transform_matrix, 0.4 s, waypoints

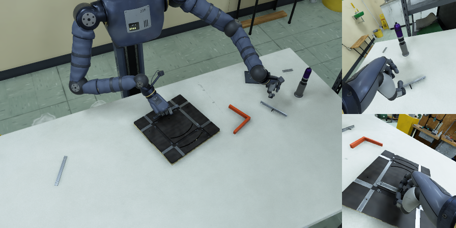R 403 20 51, -7 30 -95, 97 23 0, 3, tips 18 35 106, 19 59 107, 6 45 63, -10 43 56, -21 42 51. L 565 548 106, 28 14 -95, 44 -90 -1, 13, tips 17 -27 107, 17 -67 108, 6 -43 74, -9 -40 66, -21 -39 60. Base. Camera 1427 -424 1369, -58 27 -77, 41 91 0
right matrix: -0.219 0.973 -0.071 0.403 0.926 0.230 0.300 0.020 0.308 0.000 -0.951 0.051; gripper: 0.003; thumb: 0.018 0.035 0.106; index: 0.019 0.059 0.107; middle: 0.006 0.045 0.063; ring: -0.010 0.043 0.056; little: -0.021 0.042 0.051
left matrix: 0.852 0.445 0.275 0.565 0.421 -0.896 0.143 0.548 0.310 -0.006 -0.951 0.106; gripper: 0.013; thumb: 0.017 -0.027 0.107; index: 0.017 -0.067 0.108; middle: 0.006 -0.043 0.074; ring: -0.009 -0.040 0.066; little: -0.021 -0.039 0.060
base: 0.000 0.000 0.000

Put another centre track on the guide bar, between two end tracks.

right matrix: -0.242 0.967 -0.077 0.399 0.920 0.254 0.298 0.025 0.308 0.001 -0.951 0.028; gripper: 0.001; thumb: 0.018 0.040 0.104; index: 0.019 0.054 0.105; ring: -0.010 0.043 0.055; little: -0.021 0.041 0.052
left index: 0.017 -0.066 0.108
